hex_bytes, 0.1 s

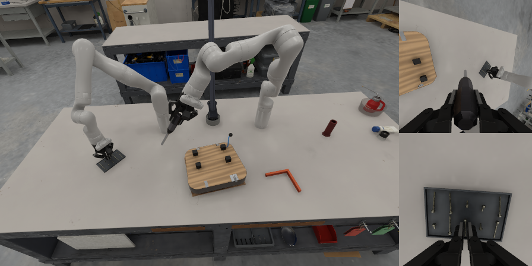R -602 897 728, 1 100 0, -58 0 -82, 6. L -126 548 641, -52 86 -2, -86 -52 -2, 31. Camera 929, -3 71 71, 100 5 0

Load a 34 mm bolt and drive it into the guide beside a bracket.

808806811800800800E7B800800800800800800C52
